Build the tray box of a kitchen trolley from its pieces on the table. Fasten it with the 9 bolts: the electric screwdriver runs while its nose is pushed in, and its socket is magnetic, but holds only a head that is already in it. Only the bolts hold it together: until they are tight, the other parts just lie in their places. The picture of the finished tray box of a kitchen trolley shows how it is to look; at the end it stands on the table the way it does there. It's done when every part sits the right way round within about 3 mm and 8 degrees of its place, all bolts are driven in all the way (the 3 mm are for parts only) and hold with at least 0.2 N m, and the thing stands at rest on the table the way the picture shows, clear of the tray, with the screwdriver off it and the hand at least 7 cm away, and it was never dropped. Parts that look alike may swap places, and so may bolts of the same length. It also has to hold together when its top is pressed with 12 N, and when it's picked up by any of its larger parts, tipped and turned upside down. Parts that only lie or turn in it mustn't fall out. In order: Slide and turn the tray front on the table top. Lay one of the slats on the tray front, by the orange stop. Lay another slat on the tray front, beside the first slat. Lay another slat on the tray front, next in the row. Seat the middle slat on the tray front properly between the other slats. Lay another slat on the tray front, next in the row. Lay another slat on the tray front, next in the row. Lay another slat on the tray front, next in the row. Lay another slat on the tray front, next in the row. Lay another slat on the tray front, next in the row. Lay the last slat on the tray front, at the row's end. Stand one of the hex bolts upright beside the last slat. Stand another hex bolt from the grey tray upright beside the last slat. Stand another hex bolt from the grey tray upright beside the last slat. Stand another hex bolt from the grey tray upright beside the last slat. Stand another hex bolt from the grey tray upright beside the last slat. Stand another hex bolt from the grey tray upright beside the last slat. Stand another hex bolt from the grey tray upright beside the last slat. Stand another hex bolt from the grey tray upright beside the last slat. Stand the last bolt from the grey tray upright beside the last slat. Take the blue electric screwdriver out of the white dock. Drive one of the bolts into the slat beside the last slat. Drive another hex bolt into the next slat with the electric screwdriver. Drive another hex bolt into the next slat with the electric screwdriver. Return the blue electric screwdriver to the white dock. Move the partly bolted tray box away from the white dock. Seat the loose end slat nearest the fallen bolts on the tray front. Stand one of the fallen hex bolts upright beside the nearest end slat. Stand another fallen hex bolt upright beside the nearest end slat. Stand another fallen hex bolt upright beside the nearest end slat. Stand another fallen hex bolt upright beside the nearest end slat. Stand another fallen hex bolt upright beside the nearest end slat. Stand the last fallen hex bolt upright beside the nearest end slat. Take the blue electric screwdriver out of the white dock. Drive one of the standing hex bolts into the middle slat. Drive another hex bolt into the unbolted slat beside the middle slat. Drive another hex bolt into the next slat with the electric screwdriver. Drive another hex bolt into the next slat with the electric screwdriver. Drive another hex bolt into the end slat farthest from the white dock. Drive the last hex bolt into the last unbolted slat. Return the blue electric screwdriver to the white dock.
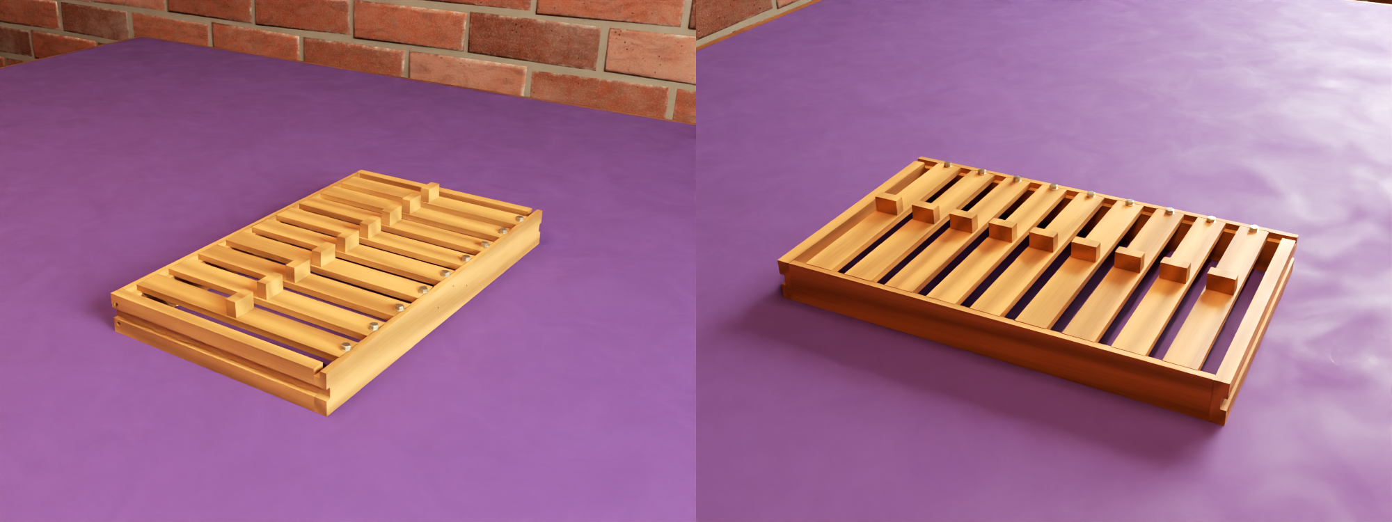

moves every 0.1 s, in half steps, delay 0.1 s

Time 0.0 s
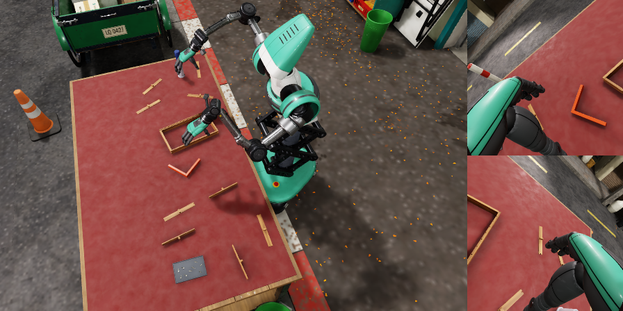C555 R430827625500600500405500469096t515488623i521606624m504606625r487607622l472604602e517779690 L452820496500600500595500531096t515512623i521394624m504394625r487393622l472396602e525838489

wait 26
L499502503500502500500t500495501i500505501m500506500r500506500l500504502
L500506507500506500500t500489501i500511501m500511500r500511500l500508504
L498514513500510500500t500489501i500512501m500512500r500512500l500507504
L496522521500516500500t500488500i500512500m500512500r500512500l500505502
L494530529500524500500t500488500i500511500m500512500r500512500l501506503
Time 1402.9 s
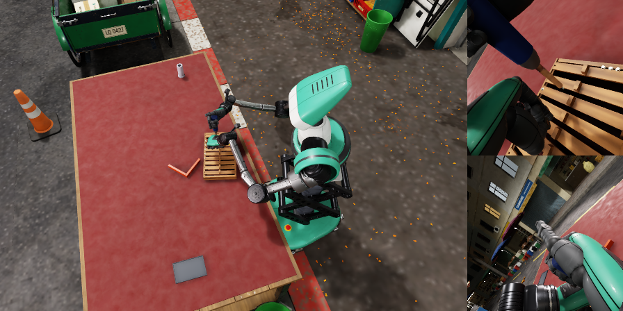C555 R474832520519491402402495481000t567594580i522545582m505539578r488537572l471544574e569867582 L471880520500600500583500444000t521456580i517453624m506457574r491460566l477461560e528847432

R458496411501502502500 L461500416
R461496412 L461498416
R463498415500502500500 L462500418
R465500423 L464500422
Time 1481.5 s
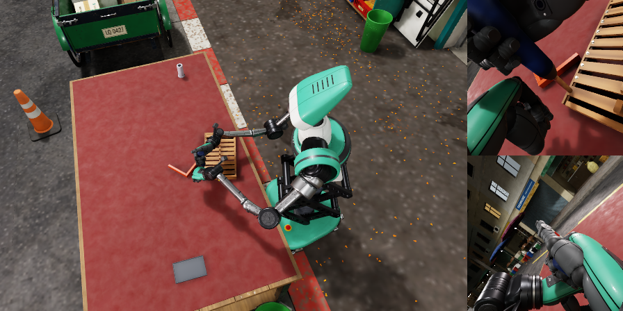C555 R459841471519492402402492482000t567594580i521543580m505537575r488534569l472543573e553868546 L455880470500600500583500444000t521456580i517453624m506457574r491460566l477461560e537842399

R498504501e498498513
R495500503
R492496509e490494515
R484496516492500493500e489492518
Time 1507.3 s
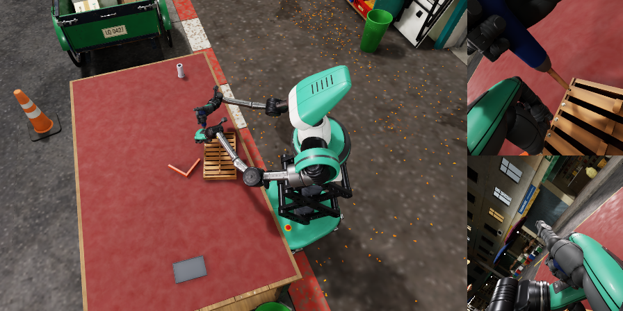C555 R458837535519489402402491482000t567595580i522543580m505537575r488534569l472542573e555861581 L454880533500600500583500444000t521456580i517453624m506457574r491460566l477461560e522837449

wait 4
R500502500
R501506502
hold
R502500499
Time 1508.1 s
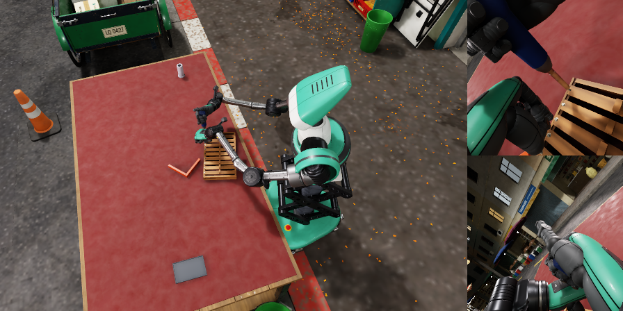C555 R458837535519489402402490482000t567595580i522543580m505537575r488534569l472542573e555861581 L454880533500600500583500444000t521456580i517453624m506457574r491460566l477461560e522837449

hold
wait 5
R501498497
R501500497
R501502497
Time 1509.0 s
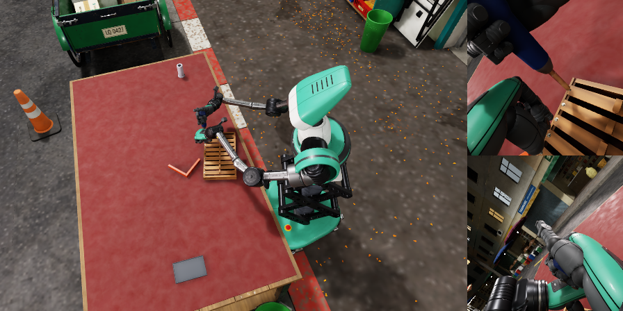C555 R458838535519489402402491482000t567595580i522543580m505537575r488534569l472542573e555861581 L454880533500600500583500444000t521456580i517453624m506457574r491460566l477461560e522837449

hold
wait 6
R502500499
R502504499
hold
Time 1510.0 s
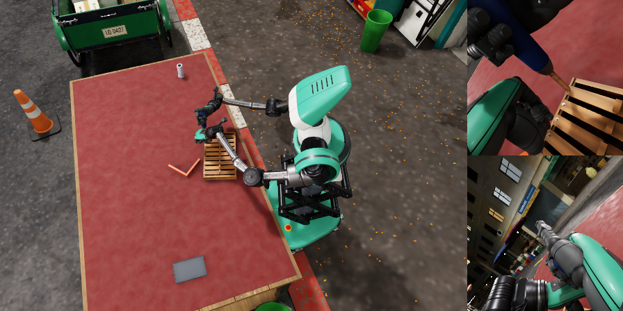C555 R458838535519489402402491482000t567595580i522543580m505537575r488534569l472542573e555861580 L454880533500600500583500444000t521456580i517453624m506457574r491460566l477461560e522837449

hold
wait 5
R502502499
R501504497
hold
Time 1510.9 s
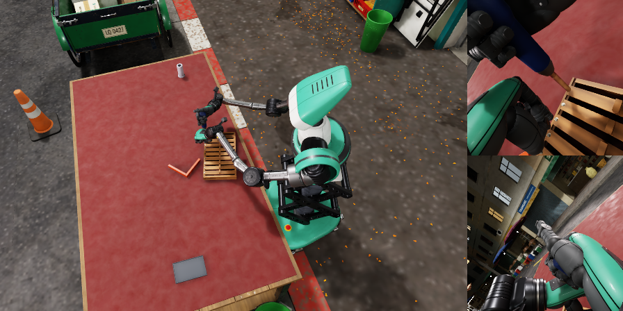C555 R458839534519489402402490482000t567595580i522543580m505537575r488534569l472542573e556861580 L454880533500600500583500444000t521456580i517453624m506457574r491460566l477461560e522837449

R499506498
hold
hold
R502506499
hold
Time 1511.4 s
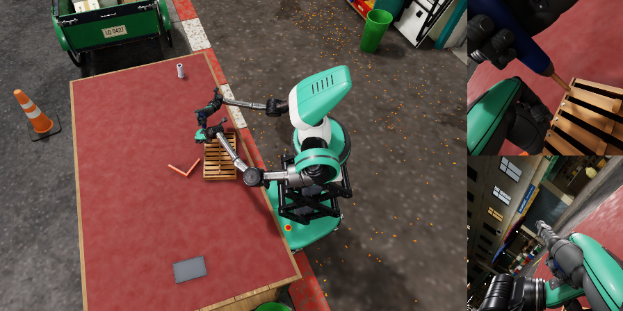C555 R458839534519490402402490482000t567595580i522543580m505537575r488534569l472542573e555861580 L455880533500600500583500444000t521456580i517453624m506457574r491460566l477461560e522837449

hold
hold
R499506498
hold
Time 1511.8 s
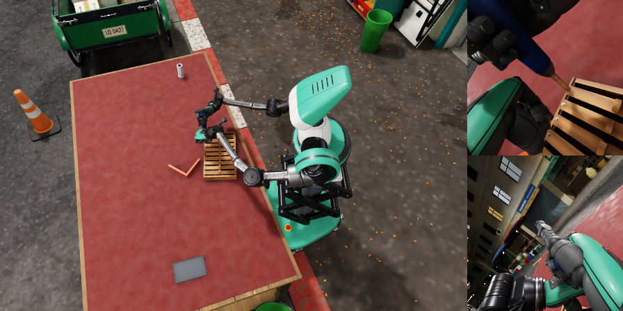C555 R458839534519491402402490482000t567595580i522543580m505537575r488534569l472542573e556861580 L455880533500600500583500444000t521456580i517453624m506457574r491460566l477461560e522837449

hold
R500506500
hold
hold
